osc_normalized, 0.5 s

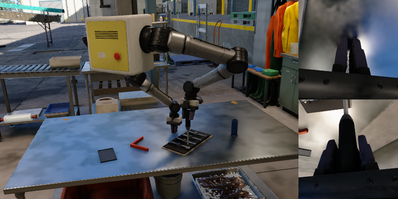R 257 -244 220, -26 0 -97, 0 -100 0, 34. L 443 -30 14, -6 -1 -100, -22 98 0, 8. Base. Camera -1052 -995 819, 75 59 -31, 60 -80 -5

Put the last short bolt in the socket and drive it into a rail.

[0.000, 0.000, 0.000, 0.000, 0.000, 0.000, 0.99, -0.002, 0.001, -0.001, 0.000, 0.000, 0.000, 0.85, 0.000, 0.000, 0.000]
